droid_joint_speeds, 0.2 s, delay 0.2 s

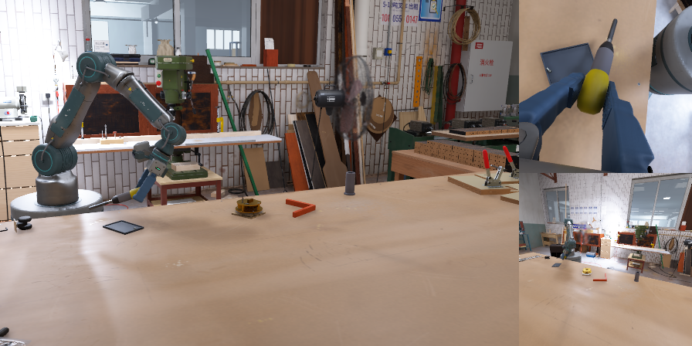R joints -45 26 106 -20 76 -30, 381 241 84, -6 -53 -84, -100 9 2, 34. Torso joints 5. Base. Camera 2053 -68 534, -89 41 -22, 42 91 1

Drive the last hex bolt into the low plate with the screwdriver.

[-0.30, -0.15, 0.33, -0.45, -0.43, -0.51, 1.00, 0.000, 0.000, 0.000, 0.00]
